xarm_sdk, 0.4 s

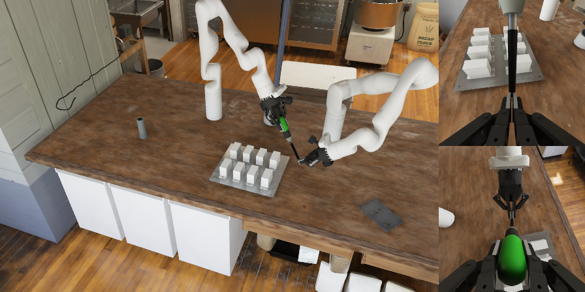R 394 129 272, 9 50 -86, 98 -21 -2, 34. L 415 246 113, -13 -74 -66, -99 17 0, 2. Camera 1689 368 1190, -72 -30 -62, -36 93 -3
right.set_servo_cartesian([393.7, 129.0, 271.9, -178.6, -30.2, 77.1])
right.set_gripper_position(341)
left.set_servo_cartesian([415.2, 245.7, 112.5, -180.0, -48.7, -99.8])
left.set_gripper_position(17)

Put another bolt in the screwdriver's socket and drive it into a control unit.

right.set_servo_cartesian([393.6, 128.5, 271.7, -169.1, -28.5, 58.2])
right.set_gripper_position(244)
left.set_servo_cartesian([415.2, 245.0, 113.6, -179.9, -48.9, -99.9])
left.set_gripper_position(0)
